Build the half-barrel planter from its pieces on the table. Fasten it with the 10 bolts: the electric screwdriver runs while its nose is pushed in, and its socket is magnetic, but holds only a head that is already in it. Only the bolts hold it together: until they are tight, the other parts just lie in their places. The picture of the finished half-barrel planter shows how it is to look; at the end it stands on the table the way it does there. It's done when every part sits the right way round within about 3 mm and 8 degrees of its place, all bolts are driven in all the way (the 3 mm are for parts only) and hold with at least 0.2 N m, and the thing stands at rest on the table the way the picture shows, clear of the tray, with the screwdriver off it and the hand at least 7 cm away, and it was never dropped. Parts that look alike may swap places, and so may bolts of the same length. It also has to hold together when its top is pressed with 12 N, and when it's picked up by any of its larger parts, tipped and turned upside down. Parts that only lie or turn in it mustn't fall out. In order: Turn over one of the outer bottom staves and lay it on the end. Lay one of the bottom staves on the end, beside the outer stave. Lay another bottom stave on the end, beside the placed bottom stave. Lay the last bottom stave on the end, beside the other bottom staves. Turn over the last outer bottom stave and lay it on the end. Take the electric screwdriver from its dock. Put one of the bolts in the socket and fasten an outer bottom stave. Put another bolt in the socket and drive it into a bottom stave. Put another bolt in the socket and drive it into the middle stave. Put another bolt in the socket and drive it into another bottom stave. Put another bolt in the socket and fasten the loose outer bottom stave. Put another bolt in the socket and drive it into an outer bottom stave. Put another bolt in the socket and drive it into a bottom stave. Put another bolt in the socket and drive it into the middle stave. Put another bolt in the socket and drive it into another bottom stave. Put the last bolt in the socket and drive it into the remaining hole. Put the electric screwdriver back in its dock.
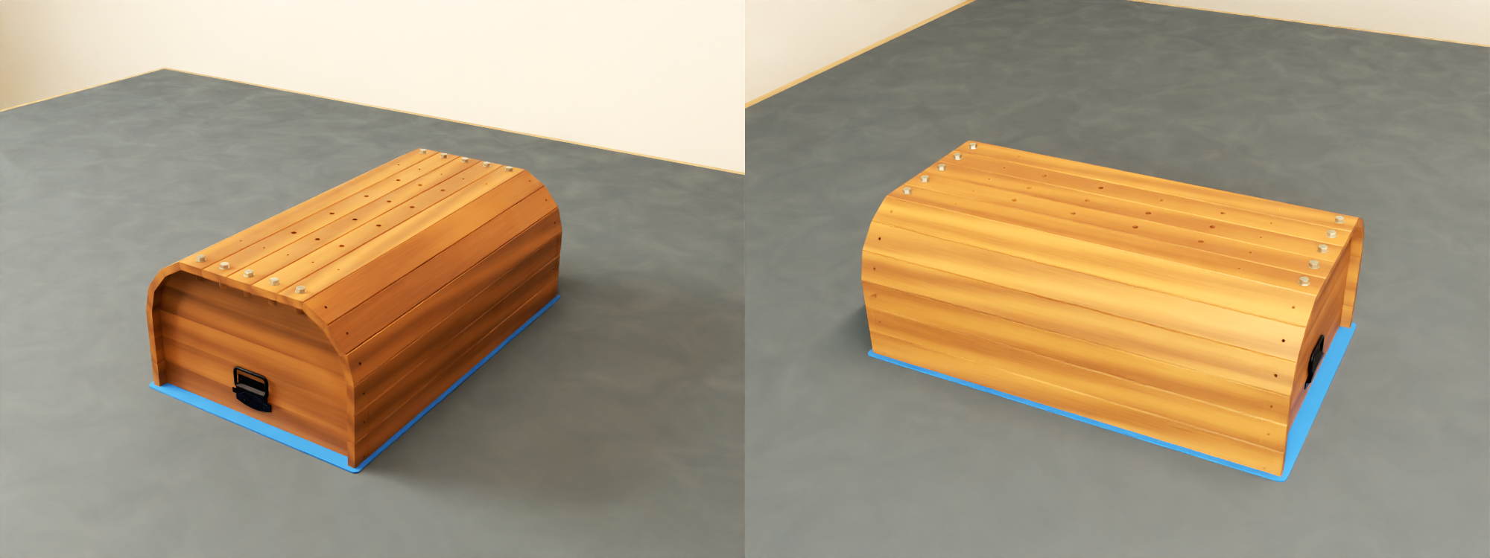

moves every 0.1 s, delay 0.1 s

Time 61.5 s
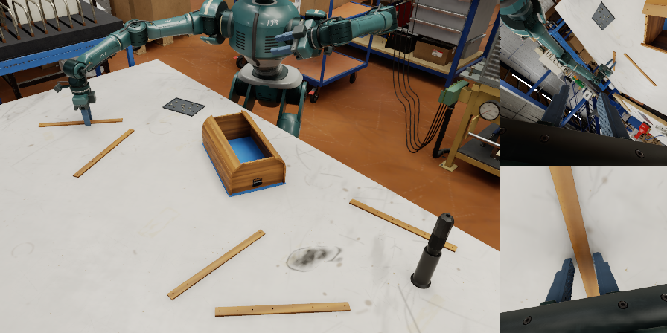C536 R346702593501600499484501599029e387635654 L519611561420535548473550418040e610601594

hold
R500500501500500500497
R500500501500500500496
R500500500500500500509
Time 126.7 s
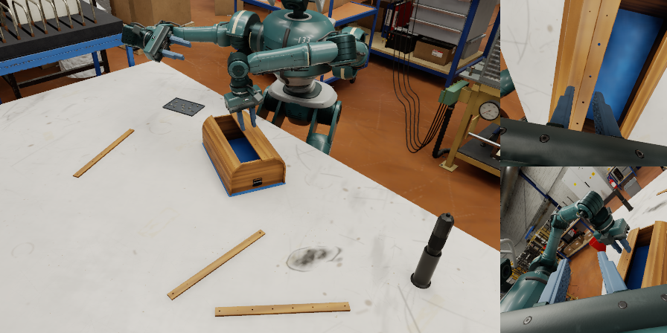C536 R450619569590507457461556427040e413639663 L500669534515599506408516465027e566605539

R491511497530506512500 L514464492
R489512497534508514500 L520461490
R488513498535511515500 L525462488
R487513498534514516500 L529465487
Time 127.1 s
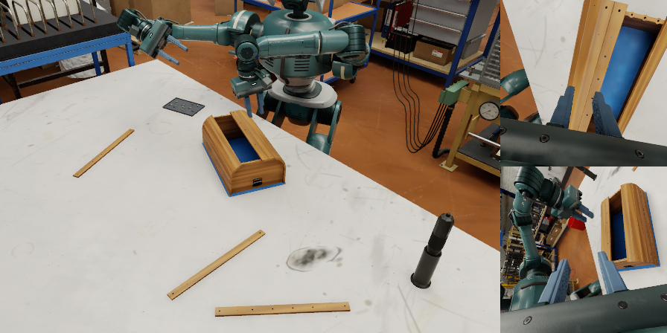C536 R446624568581543461443573462040e413634657 L507653531515599506408516464027e572599540

R488512498531516516500 L531467486
R488511498530518516500 L528472487
R486511499529520517500e503478482 L523477489
R485510499527523519500 L516484493
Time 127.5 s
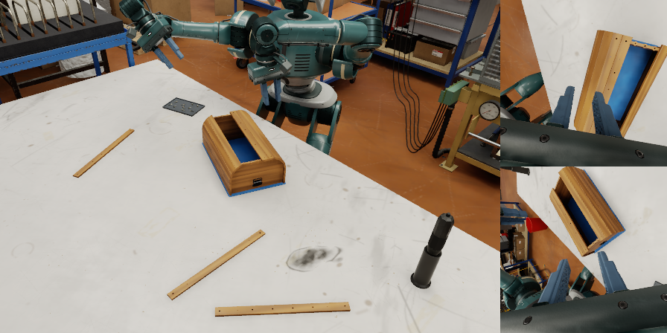C536 R441629567560575471424564511040e413627649 L519640525515599506408516465027e583594540

R485510500525525521500 L510489496
R485510500523525521500 L505495498
R485508499520525521500e509476483
R487506499516523519500e510472489
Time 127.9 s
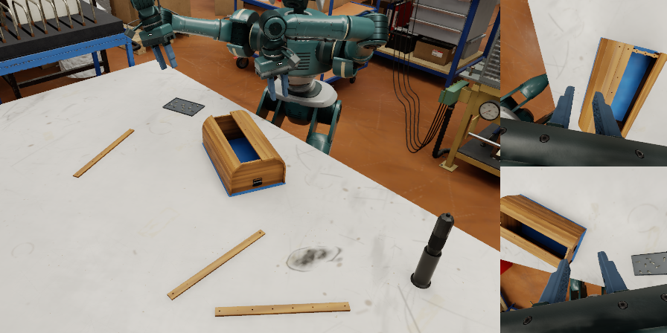C536 R435634567527595487422529556040e415619641 L523636524515599506408516464027e587591540

R489503500512519517500e510473493 L500499500
R492503501508513512500
R495503500505508508500e505487497
R497502500502505504500
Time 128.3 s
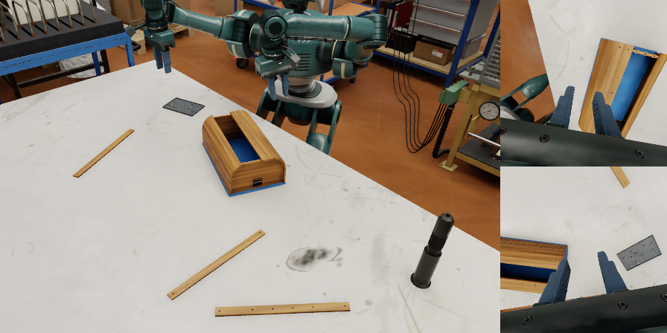C536 R431635567505600498435505575040e419609637 L523635523515599506408516464027e587592541

L500501500
hold
hold
hold
hold
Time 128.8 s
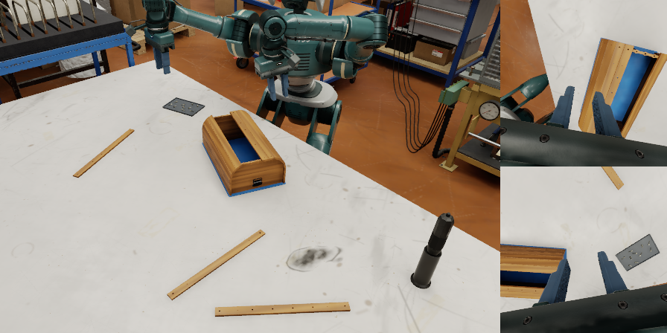C536 R430636567501600500438501578040e420607637 L523635523515599506408516464027e587592540

B498498505
B494494516
B488489531
B482484546
B477479558
